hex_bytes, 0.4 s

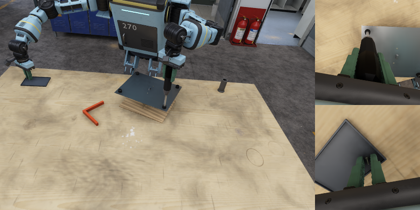R -734 822 1125, 0 100 0, -88 0 47, 13. L 104 540 823, 1 100 0, -82 0 57, 33. Base. Camera 837, 6 65 75, 100 -10 0

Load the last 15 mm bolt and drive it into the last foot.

800800800800800800E0E7F080181E800800800FFF800800800
